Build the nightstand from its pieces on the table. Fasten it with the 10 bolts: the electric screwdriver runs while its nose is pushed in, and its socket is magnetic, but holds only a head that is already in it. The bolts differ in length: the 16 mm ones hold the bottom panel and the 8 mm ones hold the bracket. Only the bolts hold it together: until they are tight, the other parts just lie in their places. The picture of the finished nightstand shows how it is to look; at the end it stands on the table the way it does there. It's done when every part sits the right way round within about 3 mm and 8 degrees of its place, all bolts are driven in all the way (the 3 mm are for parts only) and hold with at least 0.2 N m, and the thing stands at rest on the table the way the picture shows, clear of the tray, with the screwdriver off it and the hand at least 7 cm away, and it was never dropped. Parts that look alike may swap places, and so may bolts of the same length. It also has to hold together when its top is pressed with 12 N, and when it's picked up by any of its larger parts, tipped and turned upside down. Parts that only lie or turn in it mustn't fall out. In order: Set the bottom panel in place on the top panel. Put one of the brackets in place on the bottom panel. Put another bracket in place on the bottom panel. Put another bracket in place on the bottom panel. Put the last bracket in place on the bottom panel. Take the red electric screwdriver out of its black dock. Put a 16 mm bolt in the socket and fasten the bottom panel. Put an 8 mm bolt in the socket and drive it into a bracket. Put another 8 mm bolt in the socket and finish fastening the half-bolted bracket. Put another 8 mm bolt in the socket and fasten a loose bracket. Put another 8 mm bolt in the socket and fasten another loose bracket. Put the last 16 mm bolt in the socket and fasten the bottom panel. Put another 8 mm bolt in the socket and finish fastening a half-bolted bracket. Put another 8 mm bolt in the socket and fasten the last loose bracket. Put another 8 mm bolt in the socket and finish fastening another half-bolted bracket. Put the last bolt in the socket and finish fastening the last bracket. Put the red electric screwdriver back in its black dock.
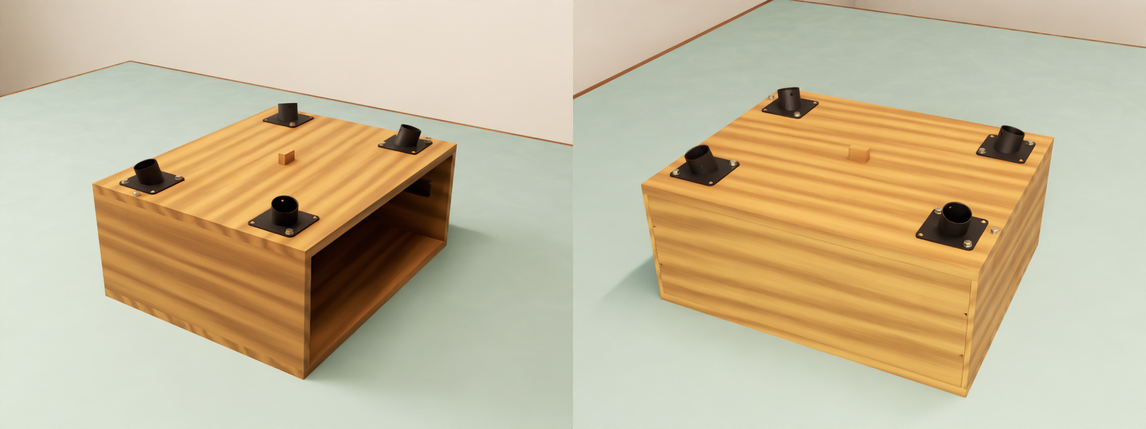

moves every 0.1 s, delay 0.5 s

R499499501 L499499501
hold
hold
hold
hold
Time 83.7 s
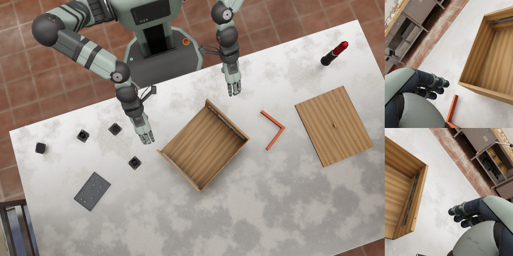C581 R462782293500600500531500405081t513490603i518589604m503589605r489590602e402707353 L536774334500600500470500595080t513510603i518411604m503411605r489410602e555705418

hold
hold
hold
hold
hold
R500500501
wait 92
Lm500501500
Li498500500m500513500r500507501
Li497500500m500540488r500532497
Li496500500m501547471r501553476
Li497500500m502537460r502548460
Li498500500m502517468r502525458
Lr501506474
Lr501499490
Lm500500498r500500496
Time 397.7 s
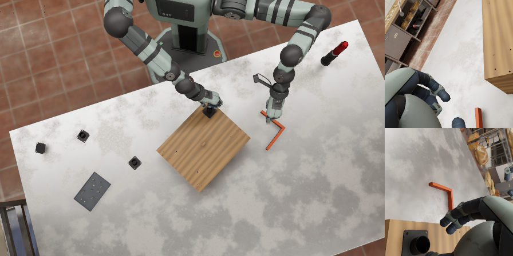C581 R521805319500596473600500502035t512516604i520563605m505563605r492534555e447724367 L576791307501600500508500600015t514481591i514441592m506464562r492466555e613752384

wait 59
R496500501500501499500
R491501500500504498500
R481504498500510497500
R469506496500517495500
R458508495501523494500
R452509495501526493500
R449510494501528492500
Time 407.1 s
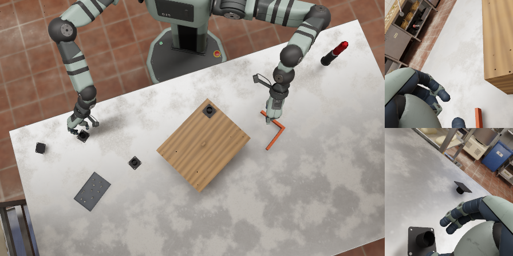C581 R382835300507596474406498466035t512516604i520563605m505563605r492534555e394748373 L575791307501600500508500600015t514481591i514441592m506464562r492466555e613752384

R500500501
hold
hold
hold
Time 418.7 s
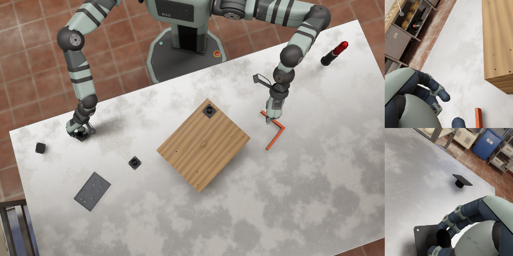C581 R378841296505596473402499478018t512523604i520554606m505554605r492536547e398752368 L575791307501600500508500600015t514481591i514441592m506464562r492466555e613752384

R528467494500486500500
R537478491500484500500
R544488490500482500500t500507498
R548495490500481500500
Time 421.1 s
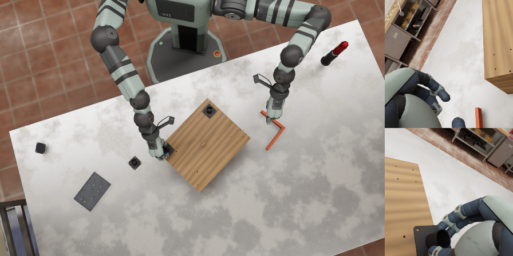C581 R477805274528596501500500400018t512523604i520553605m506554606r492536547e433738360 L576791307501600500508500600015t514481591i514441592m506464562r492466555e613752384

hold
hold
hold
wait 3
Rt501507499
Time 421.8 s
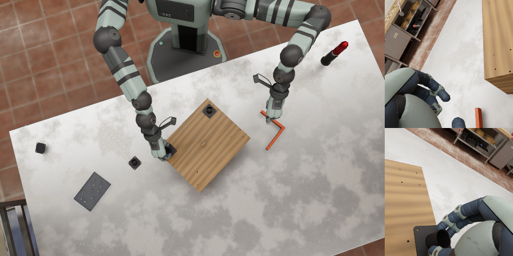C581 R479805273528596501501501400018t512523604i520553605m506554606r492536547e435739360 L576791307501600500508500600015t514481591i514441592m506464562r492466555e613752384

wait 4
Rt502507498
hold
hold
Rt501507498i499496499
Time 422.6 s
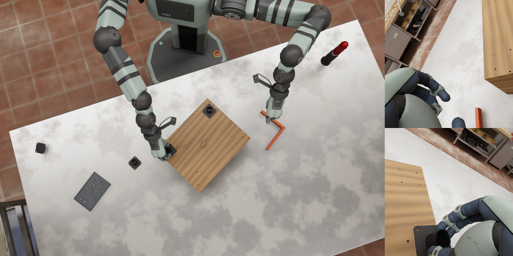C581 R479805273528596501501501400018t512523604i520553605m506554606r492536547e434739360 L576791307501600500508500600015t514481591i514441592m506464562r492466555e613752384

hold
hold
hold
hold
hold
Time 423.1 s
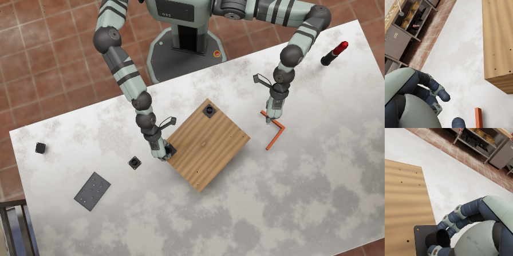C581 R479805273528596501501501400018t513523604i520554605m506554606r492536547e434739360 L576791307501600500508500600015t514481591i514441592m506464562r492466555e613752384

hold
Rt500506499
hold
hold
Rt500507498
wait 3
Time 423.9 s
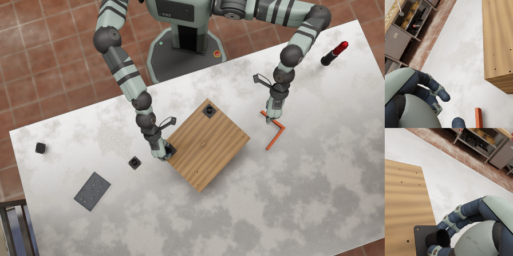C581 R479805273528596501501501400018t513524604i520554605m506554606r492536547e434739360 L576791307501600500508500600015t514481591i514441592m506464562r492466555e613752384

Rm500496499
R499503501499500499500
R499508501499499499500
R498513502498498498500
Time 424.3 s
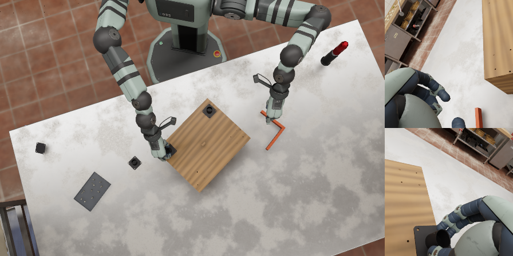C581 R479805273528596501501501400018t512523604i520554605m506554606r492536547e434739360 L576791307501600500508500600015t514481591i514441592m506464562r492466555e613752384

R498516501498498498500
R499515501498499498500
R500512502
R500507502
R499505501
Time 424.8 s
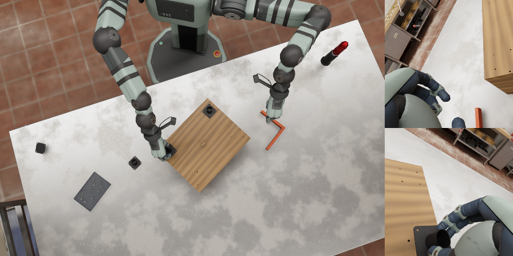C581 R479806273528596500502500400018t512523604i520553605m506554606r492536547e434740359 L576791307501600500508500600015t514481591i514441592m506464562r492466555e613752384

R499503501
R499502501
R499502502m500496498
hold
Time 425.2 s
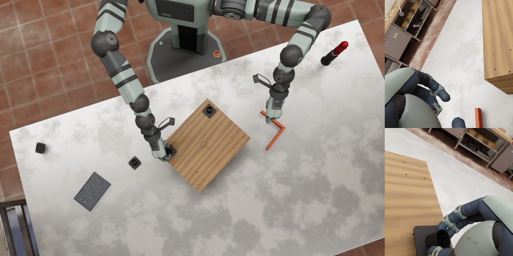C581 R479813273531595499504497400018t512523604i520553605m506554606r492536547e431743358 L575791307501600500508500600015t514481591i514441592m506464562r492466555e613752384

Ri500497499
hold
hold
Ri499497499
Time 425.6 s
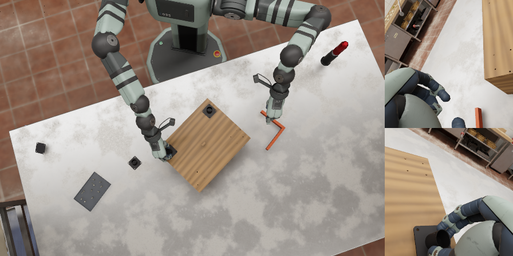C581 R479815273531595498503497400018t512523604i520553605m506554606r492536547e432744358 L576791307501600500508500600015t514481591i514441592m506464562r492466555e613752384

Rt501507498
hold
hold
Rt501507499
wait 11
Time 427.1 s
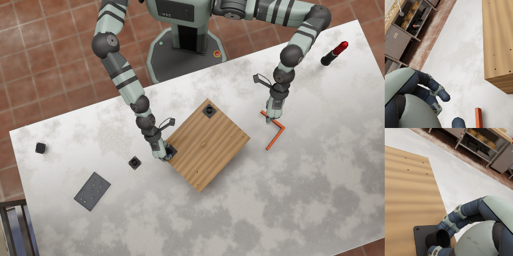C581 R479815273531595498504497400018t513523604i520554605m505554605r492536547e431745358 L576791307501600500508500600015t514481591i514441592m506464562r492466555e613752384

hold
hold
Rt501507498
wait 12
Rt501506499m499497499
Rt500503500i500499500m500499500
R499499501t500499500i500501500m501500500
Rm500501500
Ri500501500m500501500
Rt500499500i500501500m500501500
Rt500498500i500502500m500502500
Rt500497500i500503500m500503500
Ri500503500m500503500
Rt500499500m500503500r500499504
Rt500501500m500501500
Rt500498500i500504500m500504500r500499505
Rt500496500i500505500m500504500r500499504
Rt500496500r500499504
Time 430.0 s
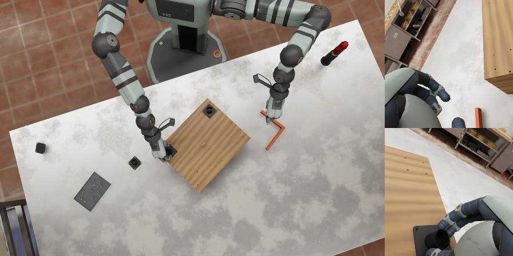C581 R479815273531595499503497400025t513520604i520557605m506557606r492536547e432745358 L576791307501600500508500600015t514481591i514441592m506464562r492466555e613752384

hold
hold
hold
hold
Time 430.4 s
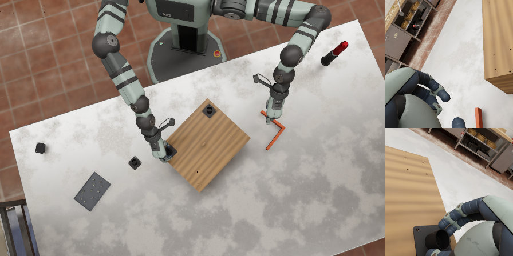C581 R479815273531595499503497400029t513519604i520560605m506560606r492534552e432745358 L576791307501600500508500600015t514481591i514441592m506464562r492466555e613752384

hold
R498497502
R497494502
R496487502
R494480502
R493479501
R494481501
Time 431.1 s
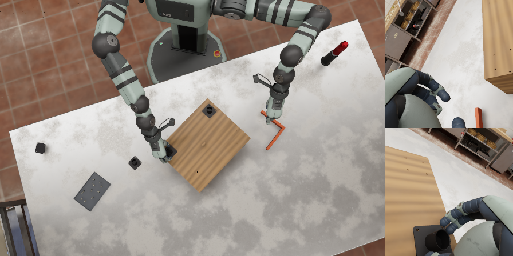C581 R479815273531595499504497400035t512515604i520563605m506563606r492534555e432745358 L576791307501600500508500600015t514481591i514441592m506464562r492466555e613752384

R496488502
hold
hold
R499499501
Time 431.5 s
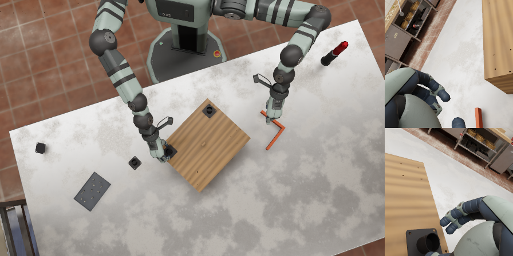C581 R477809273531595498503497400035t512515604i520563605m506563606r492534555e430741359 L576791307501600500508500600015t514481591i514441592m506464562r492466555e613752384

hold
hold
hold
hold
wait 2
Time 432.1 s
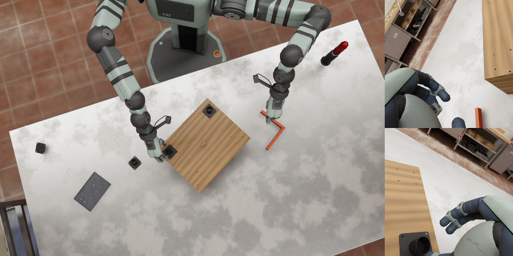C581 R476805273531595499503497400035t512515604i520563605m506563606r492534555e429738360 L576791307501600500508500600015t514481591i514441592m506464562r492466555e613752384

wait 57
R498500502
R494501505500498501500e493503500
R487501509499496502500
R477502514499494502500
R469503519498492503500
R463504524497490504500
R459505526497489505500
R457505527498488505500
R458505526498488505500
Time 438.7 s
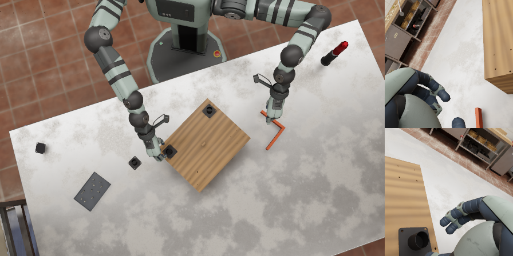C581 R473806275529596499506497400035t512515604i520563605m506563606r492534555e426738361 L576791307501600500508500600015t514481591i514441592m506464562r492466555e613752384

R457506526498488505500
R457507527497488505500
R456506528497488505500e470502524
R456505527498488505500
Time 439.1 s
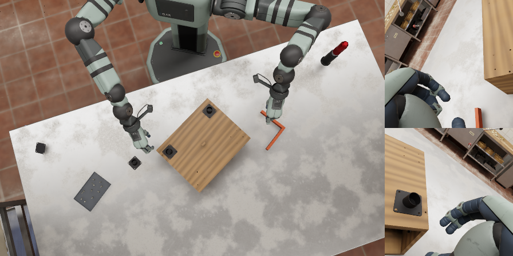C581 R458808284524597499520494402035t512515604i520563605m506563606r492534555e411734367 L575791307501600500508500600015t514481591i514441592m506464562r492466555e613752384

R456506527498488505500
R458506526498488505500
R457507526498488505500
R457507526497488505500
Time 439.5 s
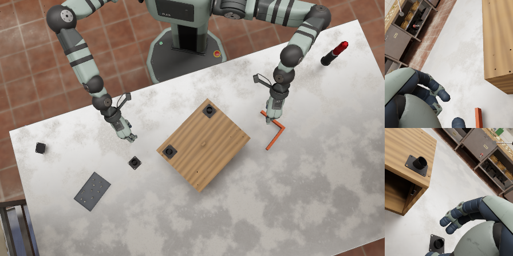C581 R440811295516599499538493408035t512515604i520563605m506563606r492534555e397732377 L576791307501600500508500600015t514481591i514441592m506464562r492466555e613752384

R457507527497488505500
R458506527498488505500
R457506527498488505500e487505520
R457506527498488505500
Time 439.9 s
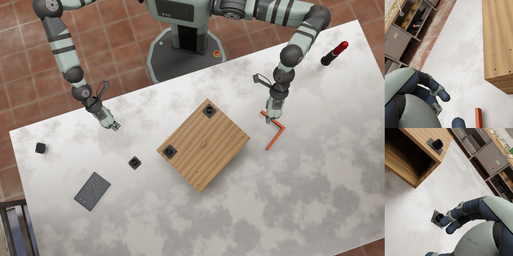C581 R421813306509600497554493416035t512515604i520563605m506563606r492534555e386733388 L575791307501600500508500600015t514481591i514441592m506464562r492466555e613752384

R458506527497488505500
R459506527497488505500
R458506527498488505500
R458506527498488505500
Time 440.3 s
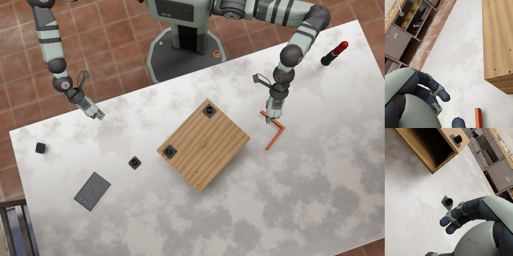C581 R403816317503600494569494428035t512515604i520563605m506563606r492534555e380733398 L575791307501600500508500600015t514481591i514441592m506464562r492466555e613752384

R458506527497489505500
R458507527498489506500
R459507527498488506500
R460506527498488505500
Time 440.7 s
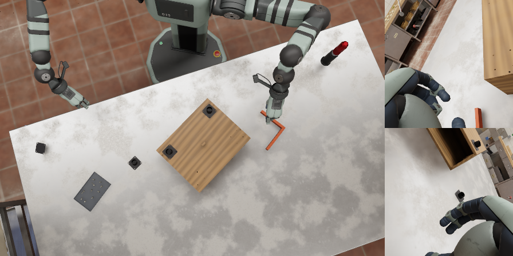C581 R384819328497599490581497441035t512515604i520563605m506563606r492534555e375735406 L575791307501600500508500600015t514481591i514441592m506464562r492466555e613752384

R463506524498490504500
R470505520498492504500
R480503514499494503500
R488501509499496502500
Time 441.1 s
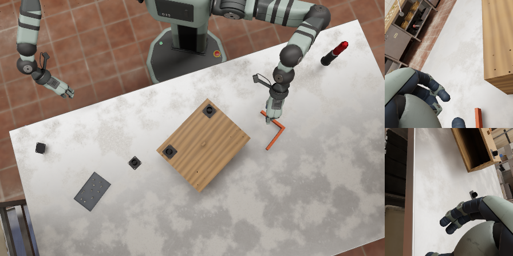C581 R366822340491599485590501456035t512515604i520563605m506563606r492534555e373736410 L575791307501600500508500600015t514481591i514441592m506464562r492466555e613752384

R495500504
hold
hold
R501499501
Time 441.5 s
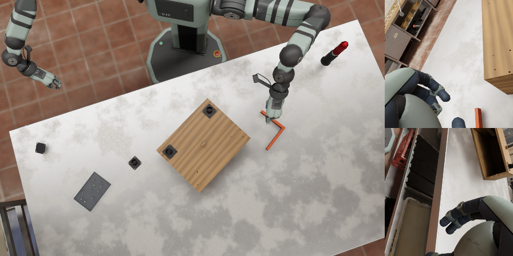C581 R350825350488597480595506470035t512515604i520563605m506563606r492534555e372740411 L575791307501600500508500600015t514481591i514441592m506464562r492466555e613752384

hold
hold
hold
B500500503
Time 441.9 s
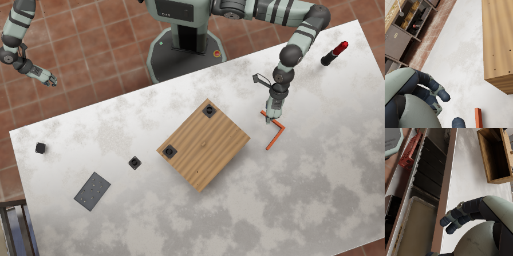C581 R347825352487597479596507474035t512515604i520563605m506563606r492534555e371741411 L575791307501600500508500600015t514481591i514441592m506464562r492466555e613752384

B500499511
B500497523
B501496535
B501495545
B501494554
B501492563
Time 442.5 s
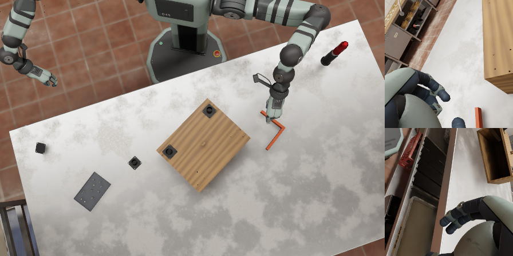C581 R347825351487597479596508474035t512515604i520563605m506563606r492534555e371741411 L576791307501600500507500600015t514481591i514441592m506464562r492466555e613752384

B502492569
B502492574
B502491578
B502491579
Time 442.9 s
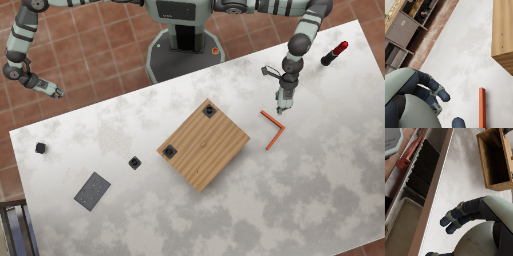C581 R356825335489597478599507485035t512515604i520563605m506563606r492534555e373741399 L588791317501600500496500600015t514481591i514441592m506464562r492466555e616752395

B502491579
L500499502499500500500 B502491577
B502491573
B501492569
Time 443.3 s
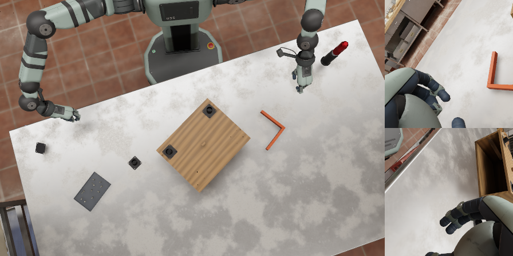C581 R376825308494597476600507506035t512515604i520563605m506563606r492534555e379741375 L607791339501600500475500597015t514481591i514441592m506464562r492466555e618752420

B501493561
B501494553
B501495544
B501497533
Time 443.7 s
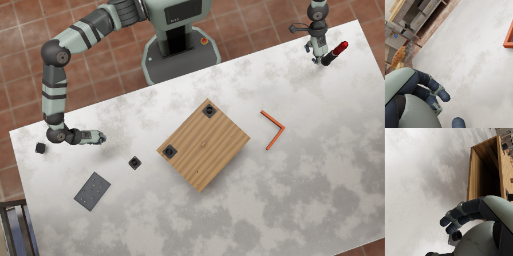C581 R405825283500597475595508529035t512515604i520563605m506563606r492534555e392741349 L622791368501600499453501588015t514481591i514441592m506464562r492466555e614753449

B501498521
B500499510
hold
hold
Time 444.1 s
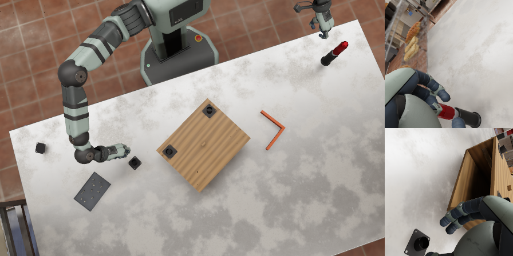C581 R430825270504597476589508545035t512515604i520563605m506563606r492534555e407741332 L629791391501600499439501579015t514481591i514441592m506464562r492466555e606753471

hold
hold
hold
hold
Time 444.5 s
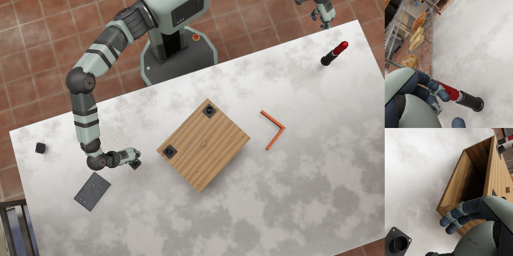C581 R438825267505597476586508550035t512515604i520563605m506563606r492534555e413741326 L631791398501600500434501575015t514481591i514441592m506464562r492466555e602753479

hold
hold
hold
hold
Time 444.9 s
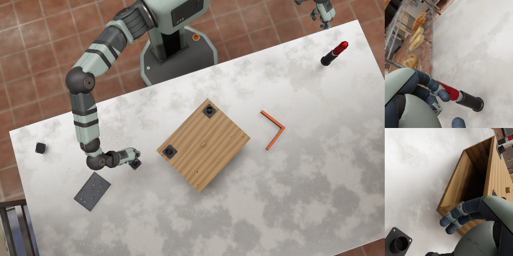C581 R438825267506597476586508550035t512515604i520563605m506563606r492534555e413741326 L630791398501600500434501575015t514481591i514441592m506464562r492466555e602753479

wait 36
R500500501
R500503501
R499508501
R498514500
R498519499
R498522499
R498522499500500499500
R498522498
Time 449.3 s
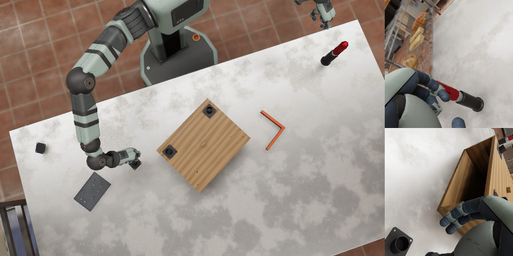C581 R438826267506597476586508550035t512515604i520563605m506563606r492534555e413741326 L630791398501600500434501575015t514481591i514441592m506464562r492466555e602753479

R499520498
R500517499499500500500
R500514499
R500511499
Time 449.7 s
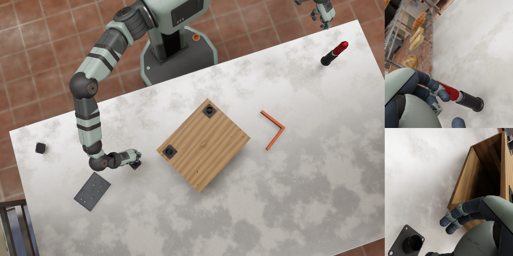C581 R438835266506597476586507550035t512515604i520563605m506563606r492534555e414747324 L630791398501600500434501575015t514481591i514441592m506464562r492466555e602753479

R500509499
R500507499
R500504500
hold
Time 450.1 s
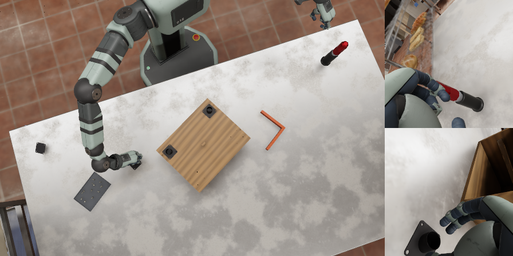C581 R437843265506597476586507550035t512515604i520563605m506563606r492534555e415755321 L630791398501600500434501575015t514481591i514441592m506464562r492466555e602753479

hold
hold
hold
hold
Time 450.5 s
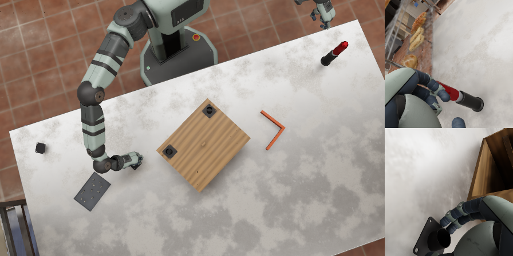C581 R438847264506597476586507550035t512515604i520563605m506563606r492534555e416759321 L630791398501600500434501575015t514481591i514441592m506464562r492466555e602753479

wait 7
Rt500504500i500497500m499496499
Rt500507500i500493500m499494499
Rt500510500i500490500m500494500
Rt500504500i500495500m500495500
Ri500502500m500496500
Ri499497499m500500499
Rt501506499i499495499m500499499r500500499
Rt501508498i499493499m500498499r500500497
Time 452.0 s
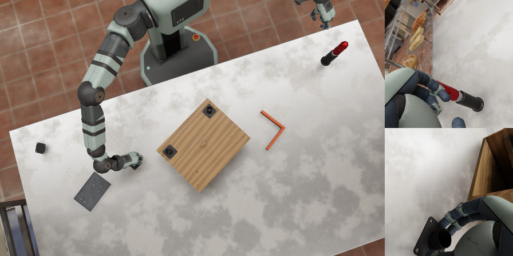C581 R438848264506597476586507550027t513520604i520560605m505559605r492534555e416759320 L630791398501600500434501575015t514481591i514441592m506464562r492466555e602753479

Rt501507498i499494499m500498500
Rt501508498i499494499m500498500
Ri500495499r500500498
Rt500506499m500497499r500500498
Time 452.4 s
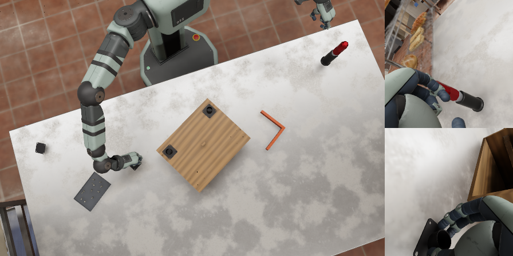C581 R438848264506597476586507550023t512521605i520558606m505555605r492534555e416759320 L630791398501600500434501575015t514481591i514441592m506464562r492466555e602753479

Rr500500498
Rm500496499r500500498
Rt500507498r500501498
hold
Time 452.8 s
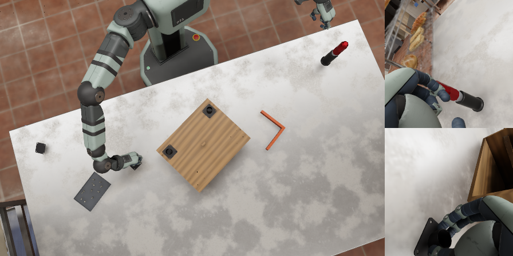C581 R438848264506597476586507550018t513524604i520555605m505555605r492534552e416759320 L630791398501600500434501575015t514481591i514441592m506464562r492466555e602753479

hold
Rr500501499
hold
Rr500501499
Rt500507499
hold
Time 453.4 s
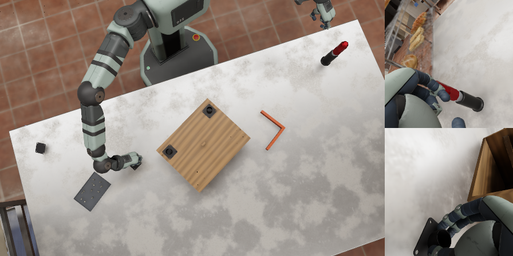C581 R438847264506597476586507550018t513524604i520554605m505554605r492534549e416759320 L630791398501600500434501575015t514481591i514441592m506464562r492466555e602753479

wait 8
R500498501
R500495501
R500490501m500496498
R500483501
R502474502500501500500
R504467502500503500500
R508461503500505500500
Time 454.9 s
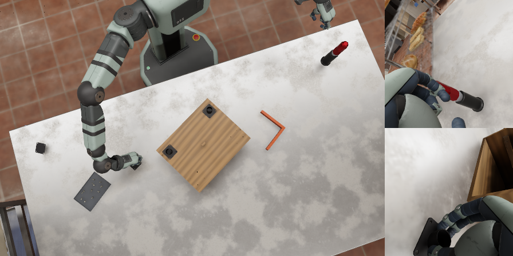C581 R438847264506597476586507550018t513524605i520554605m505554605r492536548e416759320 L630791398501600500434501575015t514481591i514441592m506464562r492466555e602753479

R511457504500507500500
R514454504500510500500
R516454505501511500500e494469517
R518456506501512500500
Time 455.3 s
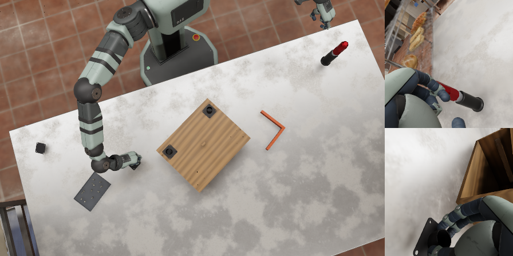C581 R438839264506597476587507549018t513524605i520554605m505554604r492536548e415754322 L630791398501600500434501575015t514481591i514441592m506464562r492466555e602753479

R522460506500513500500
R529469507500514500500
R536479508500515500500
R542490509500517500500
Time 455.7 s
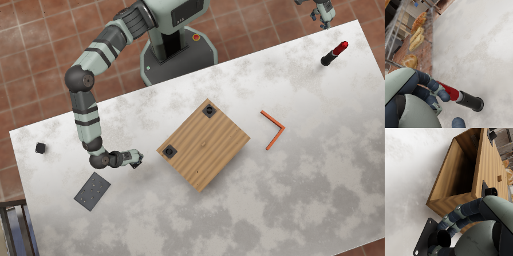C581 R443821265503597475592507538018t513524605i520554605m505554604r492536548e413739327 L630791398501600500434501575015t514481591i514441592m506464562r492466555e602753479

R547496510500518500500
R548499511500518500500
R549500512500518500500
R549499512500519499500
